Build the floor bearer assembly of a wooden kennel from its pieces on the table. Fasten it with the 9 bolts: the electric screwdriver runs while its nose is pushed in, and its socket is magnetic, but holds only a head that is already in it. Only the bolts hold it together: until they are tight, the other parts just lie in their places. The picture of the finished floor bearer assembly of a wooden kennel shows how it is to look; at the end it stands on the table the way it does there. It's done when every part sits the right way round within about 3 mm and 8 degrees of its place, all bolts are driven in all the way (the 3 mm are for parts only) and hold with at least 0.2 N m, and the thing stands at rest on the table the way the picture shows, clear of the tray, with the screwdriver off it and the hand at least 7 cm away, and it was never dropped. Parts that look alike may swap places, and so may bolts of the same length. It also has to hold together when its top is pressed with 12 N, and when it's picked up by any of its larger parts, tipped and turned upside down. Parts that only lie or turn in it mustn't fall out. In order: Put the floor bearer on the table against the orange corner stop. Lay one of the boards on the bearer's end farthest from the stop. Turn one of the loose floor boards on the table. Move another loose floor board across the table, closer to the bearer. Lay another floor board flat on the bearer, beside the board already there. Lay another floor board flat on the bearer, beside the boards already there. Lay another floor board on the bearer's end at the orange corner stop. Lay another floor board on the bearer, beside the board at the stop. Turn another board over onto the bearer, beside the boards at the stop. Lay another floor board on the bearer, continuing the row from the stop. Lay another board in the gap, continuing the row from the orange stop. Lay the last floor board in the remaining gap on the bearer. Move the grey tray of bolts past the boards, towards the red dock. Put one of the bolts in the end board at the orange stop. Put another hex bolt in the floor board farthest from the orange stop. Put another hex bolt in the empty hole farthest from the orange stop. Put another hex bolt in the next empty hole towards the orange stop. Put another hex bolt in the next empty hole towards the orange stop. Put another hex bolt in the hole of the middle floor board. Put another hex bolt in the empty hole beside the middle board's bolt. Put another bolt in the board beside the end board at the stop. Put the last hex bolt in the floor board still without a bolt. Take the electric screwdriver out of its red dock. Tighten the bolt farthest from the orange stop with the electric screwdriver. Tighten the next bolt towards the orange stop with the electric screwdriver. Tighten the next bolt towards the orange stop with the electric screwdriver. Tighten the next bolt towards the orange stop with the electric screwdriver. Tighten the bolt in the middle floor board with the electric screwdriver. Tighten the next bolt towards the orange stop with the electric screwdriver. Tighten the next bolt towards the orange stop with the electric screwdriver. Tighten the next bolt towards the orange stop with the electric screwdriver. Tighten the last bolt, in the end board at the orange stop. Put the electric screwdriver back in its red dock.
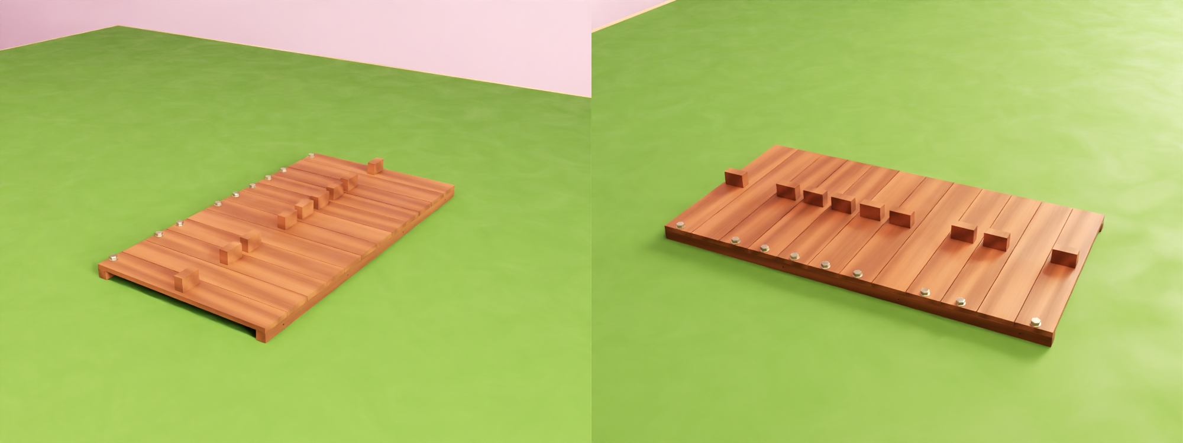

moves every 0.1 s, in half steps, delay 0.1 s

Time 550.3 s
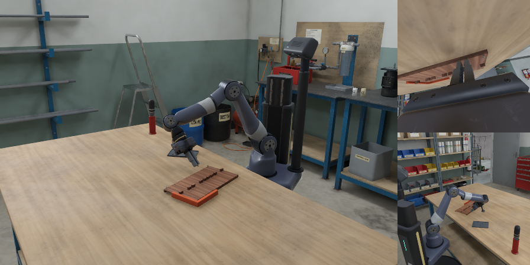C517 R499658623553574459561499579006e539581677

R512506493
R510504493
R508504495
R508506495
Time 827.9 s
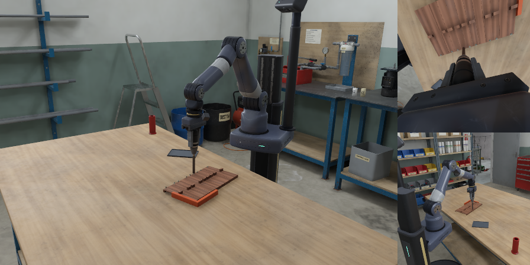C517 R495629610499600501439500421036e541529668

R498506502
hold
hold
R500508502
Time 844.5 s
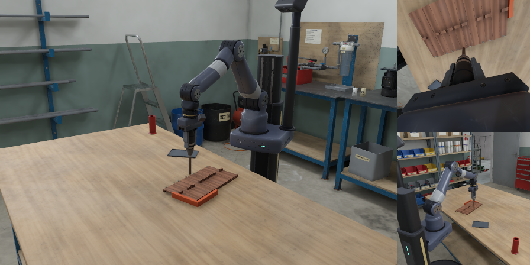C517 R491629605500600500439500421036e538533665

R498510504
R500512502
hold
hold
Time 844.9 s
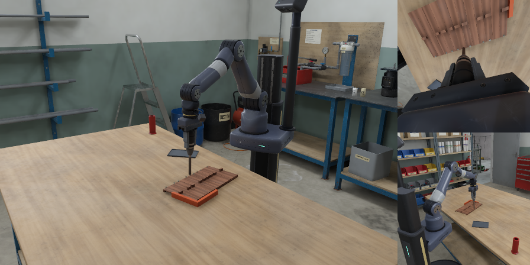C517 R491629605500600500439500421036e538533664

hold
hold
hold
R498508502
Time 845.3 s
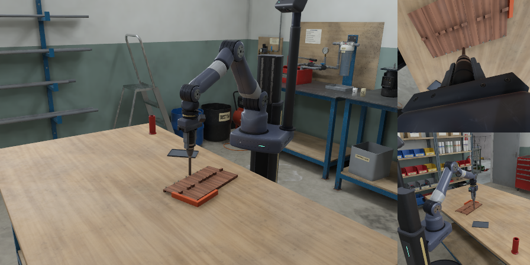C517 R491629605499600500439500421036e538533664

hold
hold
R500508500
hold
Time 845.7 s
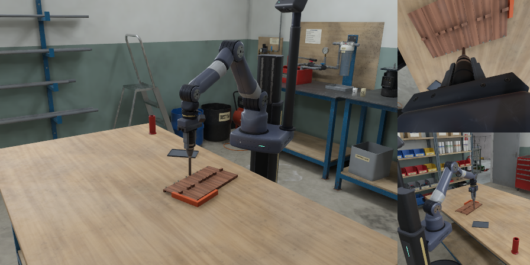C517 R491629605500600500439500421036e538533664

hold
R500508502
hold
R500508502
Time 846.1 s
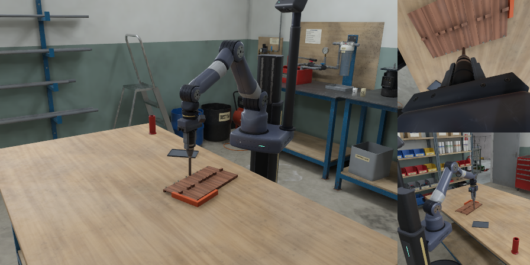C517 R491630605499600500439500421036e538533664

hold
hold
hold
R500508502
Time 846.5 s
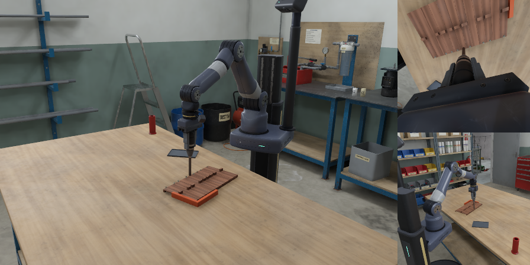C517 R491630605499600500439500421036e538533664

hold
hold
R500508502
hold
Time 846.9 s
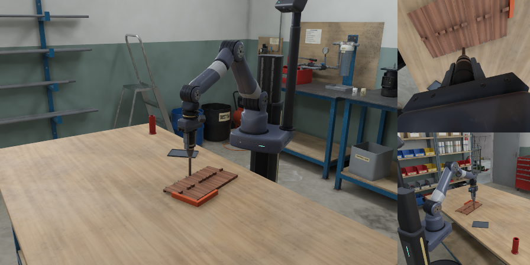C517 R491630605499600500439500421036e538533664

hold
hold
hold
hold
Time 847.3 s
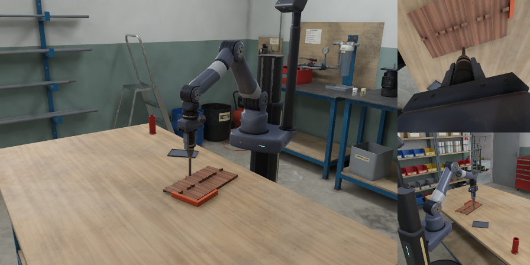C517 R491630605499600500439500421036e538533664

R500508502
hold
hold
hold
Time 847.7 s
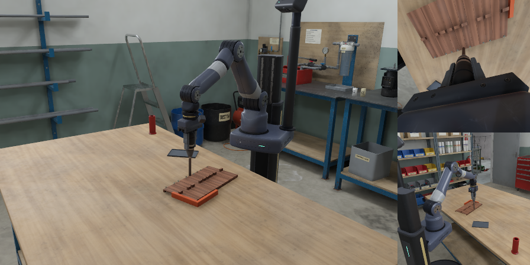C517 R491630605499600500439500421036e538533664

hold
hold
hold
hold
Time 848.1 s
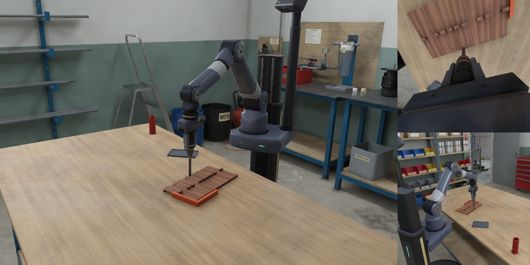C517 R491630605499600500439500421036e538533664

hold
hold
hold
hold
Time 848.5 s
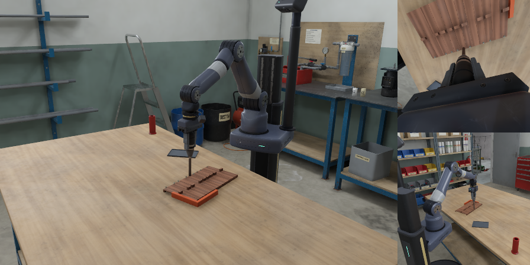C517 R491630605499600500439500421036e538533664

hold
R500504502
R500500502
R500496504
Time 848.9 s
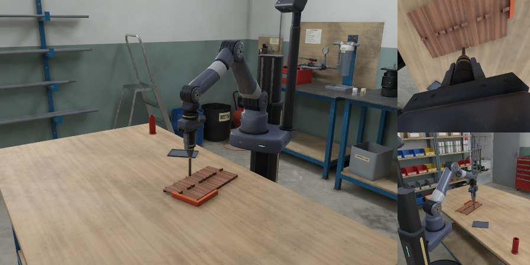C517 R491630605499600500439500421036e538533664

R502496506498500502500
R505496510494500504500
R511496515489500509500
R515498519485500513500
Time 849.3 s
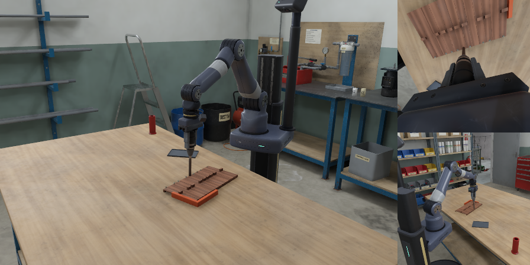C517 R492629606497600497439495421036e541529668

R516500523483500515500
R516502525481500513500
R518504525481500513500
R517504521483500515500
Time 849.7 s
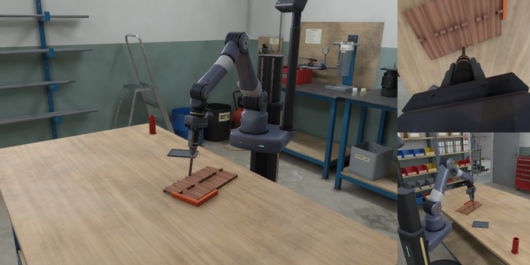C517 R495630611485597482441477423036e547522676

R517504519485500513500
R515502519487500509500
R511500515490500507500
R507498510494500504500
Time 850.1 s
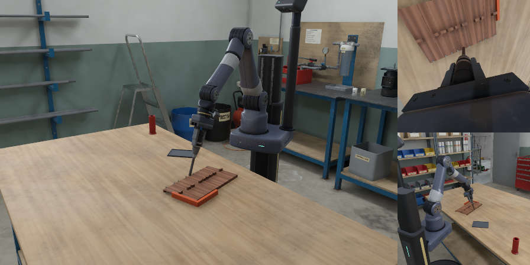C517 R499631615476593471444462427036e551519681

R504498504496500502500
R502494500
R500488498502500498500
R495484492506500496500
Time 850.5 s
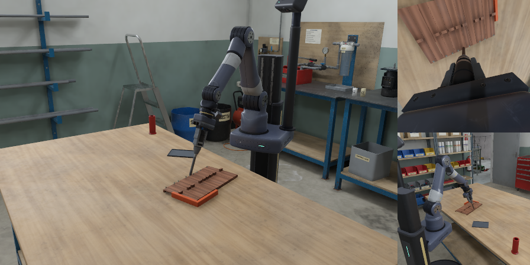C517 R499631615475592469444460427036e552518681

R484482477513500489500
R478482465521500483500
R473482460523500480500
R475484462521500483500
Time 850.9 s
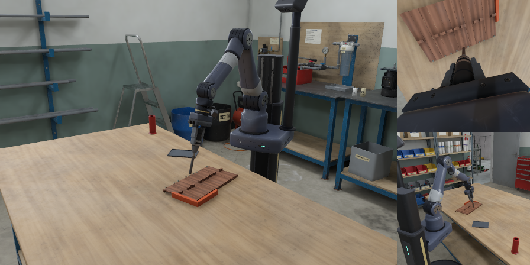C517 R496627609485597481441475423036e546523674

R476488466519500485500
R478492467517500487500
R482496471513500489500
R484498477509500491500
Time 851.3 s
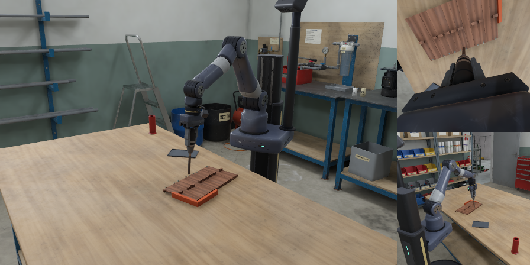C517 R490625601496600495439494421036e539533664

R489498485506500496500
R493496490504500498500
hold
hold
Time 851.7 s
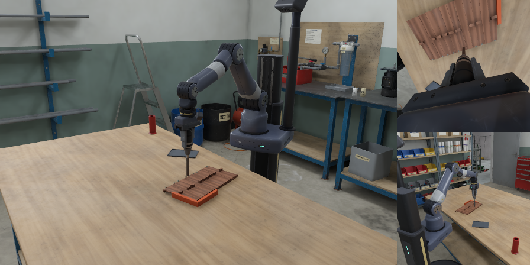C517 R488625598500600500439500421036e537537661

hold
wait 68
R500498504
R496498506
R495498510
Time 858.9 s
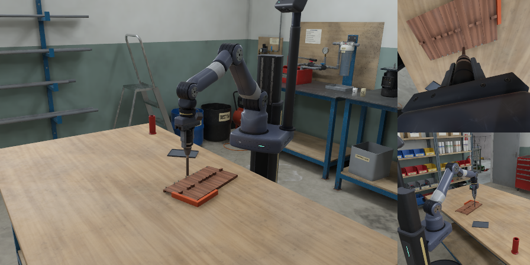C517 R488626598500600500439500421036e536536661

R495500510500498500500
R497502508
R496504506
hold
